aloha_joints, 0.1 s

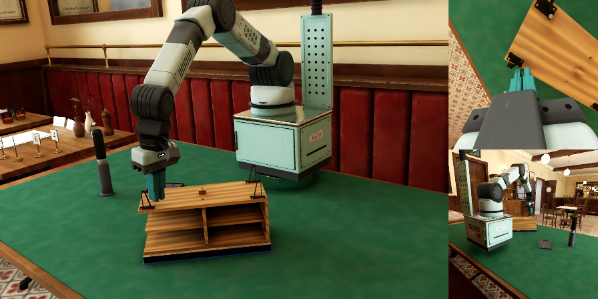R joints -9 54 3 74 -12 54 111, 584 54 174, 0 -12 -99, -100 4 0, 6. Camera 1178 846 573, -69 -66 -30, -67 74 -8
[-0.155, 0.940, 0.061, 1.297, -0.213, 0.942, 1.936, 0.06]

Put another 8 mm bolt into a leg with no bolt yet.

[-0.153, 0.976, 0.057, 1.268, -0.213, 0.932, 1.931, 0.04]
